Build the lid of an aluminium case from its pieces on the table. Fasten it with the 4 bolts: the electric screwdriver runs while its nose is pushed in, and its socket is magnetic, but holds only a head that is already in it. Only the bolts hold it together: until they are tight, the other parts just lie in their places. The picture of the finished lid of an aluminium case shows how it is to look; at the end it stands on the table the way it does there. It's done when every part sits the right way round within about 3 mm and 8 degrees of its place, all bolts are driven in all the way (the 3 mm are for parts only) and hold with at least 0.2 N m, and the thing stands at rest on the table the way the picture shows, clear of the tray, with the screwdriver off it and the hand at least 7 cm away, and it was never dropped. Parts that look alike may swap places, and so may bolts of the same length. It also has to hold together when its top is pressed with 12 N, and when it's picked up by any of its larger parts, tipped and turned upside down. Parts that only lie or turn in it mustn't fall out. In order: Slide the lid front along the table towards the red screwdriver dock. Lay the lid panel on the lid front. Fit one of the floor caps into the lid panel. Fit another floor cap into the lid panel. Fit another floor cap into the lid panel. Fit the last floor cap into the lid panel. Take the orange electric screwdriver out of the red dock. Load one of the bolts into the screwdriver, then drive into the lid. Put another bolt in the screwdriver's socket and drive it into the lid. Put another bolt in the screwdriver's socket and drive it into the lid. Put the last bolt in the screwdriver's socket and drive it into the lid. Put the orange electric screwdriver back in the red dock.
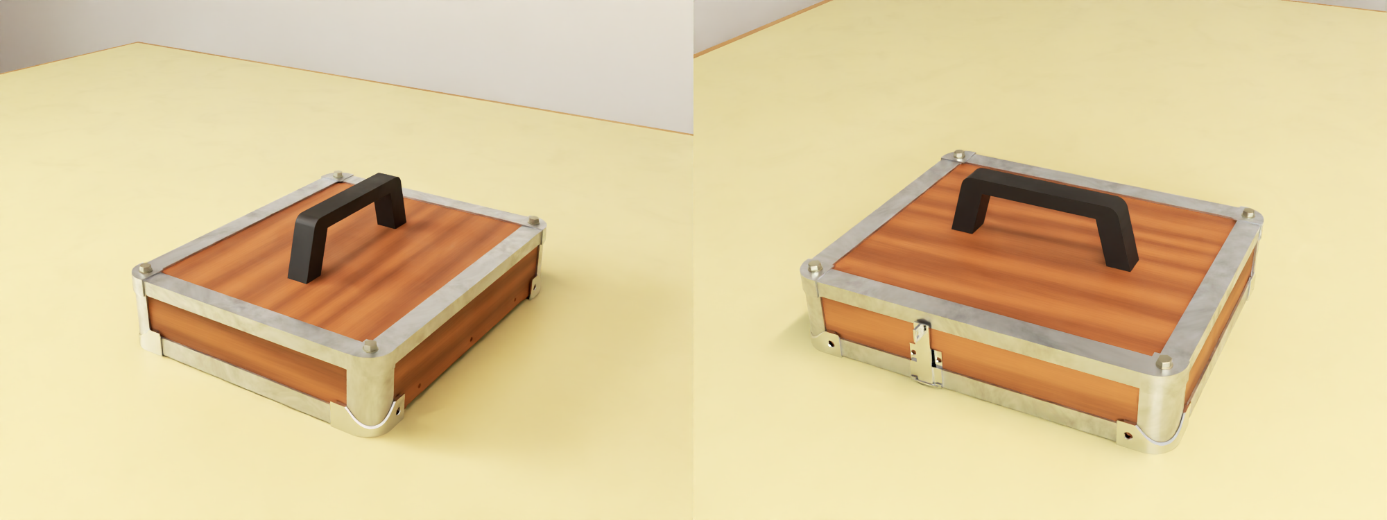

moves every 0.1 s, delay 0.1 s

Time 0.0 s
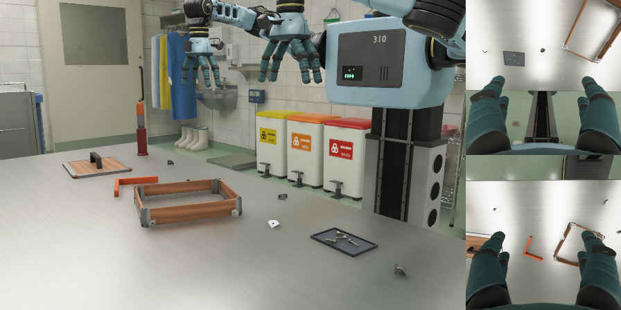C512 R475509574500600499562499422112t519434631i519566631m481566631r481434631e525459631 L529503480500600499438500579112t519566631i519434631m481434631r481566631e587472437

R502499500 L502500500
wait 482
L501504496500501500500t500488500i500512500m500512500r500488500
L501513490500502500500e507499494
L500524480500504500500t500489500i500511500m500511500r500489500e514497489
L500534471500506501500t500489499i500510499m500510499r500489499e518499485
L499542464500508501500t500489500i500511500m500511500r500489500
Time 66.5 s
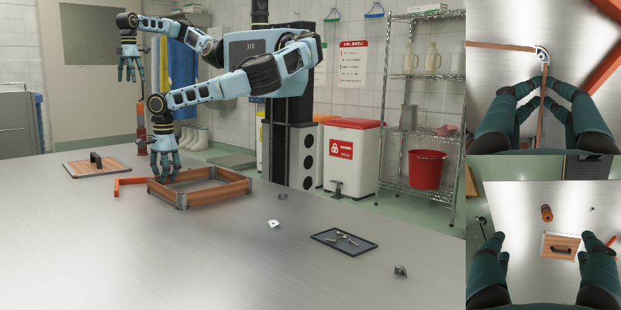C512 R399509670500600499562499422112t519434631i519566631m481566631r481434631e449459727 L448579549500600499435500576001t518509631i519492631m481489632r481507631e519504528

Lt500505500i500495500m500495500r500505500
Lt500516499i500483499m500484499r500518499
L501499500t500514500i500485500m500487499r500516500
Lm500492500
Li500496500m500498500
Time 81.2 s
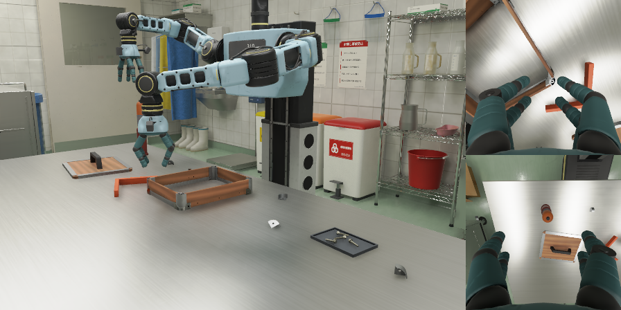C512 R399509670500600499562499422112t519434631i519566631m481566631r481434631e449459727 L442564538500600499401500485040t518528631i519472631m481472631r481528631e517498528

L495495488500472501500
L496495490500476500500
L499497494500484500500
L500498497
hold
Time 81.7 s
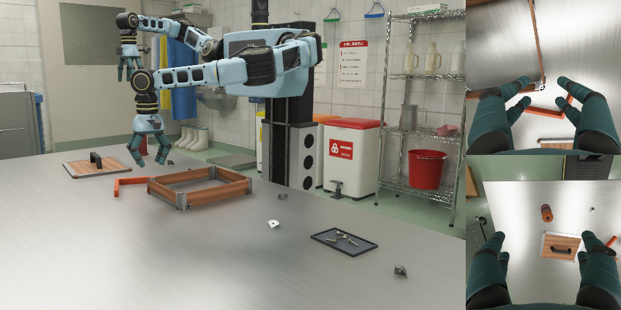C512 R399509670500600499562499422112t519434631i519566631m481566631r481434631e449459727 L440562534500600499412500453040t518528631i519472631m481472631r481528631e516498529

hold
hold
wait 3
B500496500
B500489500
B500480501
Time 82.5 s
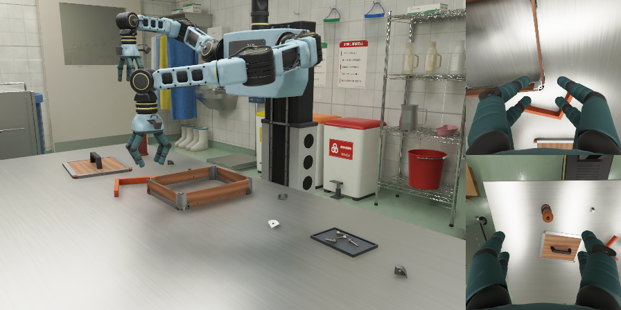C512 R398509671500600500562500422112t519434631i519566631m481566631r481434631e448459729 L439562535500600500413500451040t518528631i519472631m481472631r481528631e514498531

B500472501
B500465501
B500459501
B500453501
B501447501
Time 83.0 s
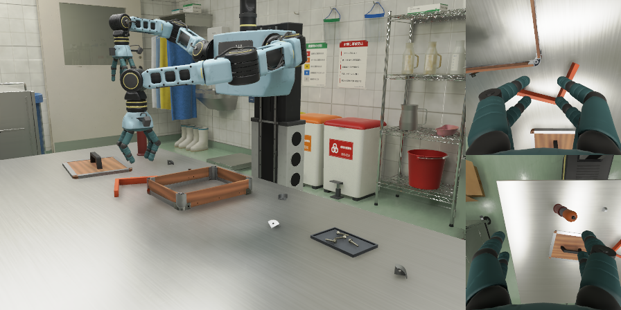C512 R386509686500600499563500422112t519434631i519566631m481566631r481434631e436459744 L427562550500600499413500451040t518528631i519472631m481472631r481528631e503498546

B501443501
B500440501
B500437501
B500436502
B500437502
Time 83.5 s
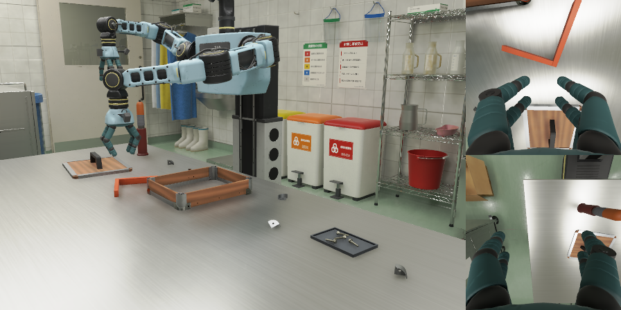C512 R365509711500600499563499422112t519434631i519566631m481566631r481434631e415459768 L407562575500600499413500450040t518528631i519472631m481472631r481528631e483498571

B500438501
B501440501
B501443502
B500448502
B500453501
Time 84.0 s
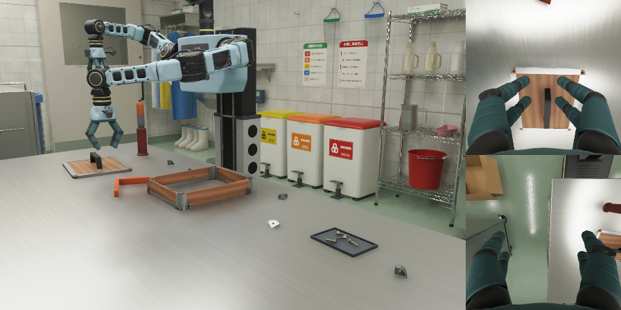C512 R346509732500600499564499423112t519434631i519566631m481566631r481434631e398459788 L389562597500600499414500450040t518528631i519472631m481472631r481528631e467498591

B500459500
B500465500
B500473501
B500481501
B500489500
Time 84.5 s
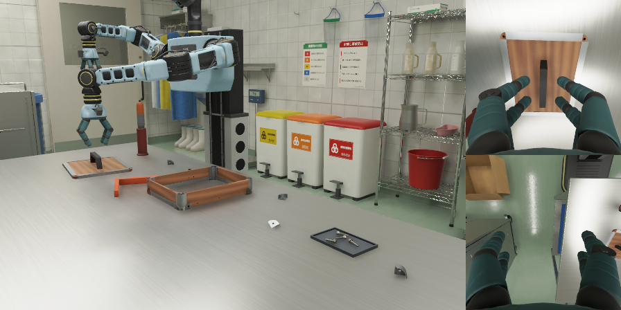C512 R334509747500600499564499423112t519434631i519566631m481566631r481434631e385459804 L378562611500600499414500449040t518528631i519472631m481472631r481528631e454498607

hold
hold
hold
hold
hold
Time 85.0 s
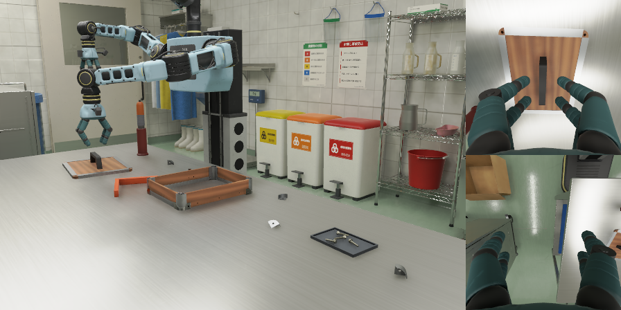C512 R334509747500600499564500423112t519434631i519566631m481566631r481434631e383459806 L377562612500600499414500449040t518528631i519472631m481472631r481528631e453498609

hold
hold
hold
hold
hold
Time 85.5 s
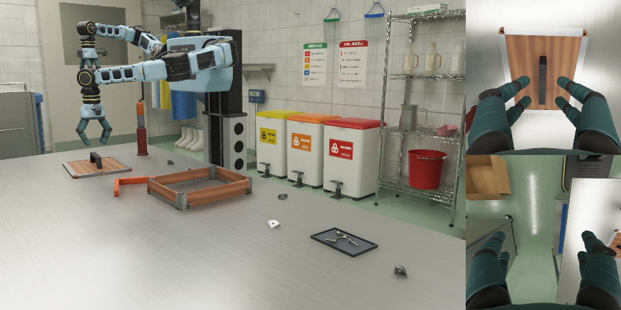C512 R334509748500600499564499423112t519434631i519566631m481566631r481434631e383459806 L377562613500600499414500450040t518528631i519472631m481472631r481528631e452498609

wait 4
L500500502
L498500507500501500500
L496501510
L495501512
L496500509500501500500
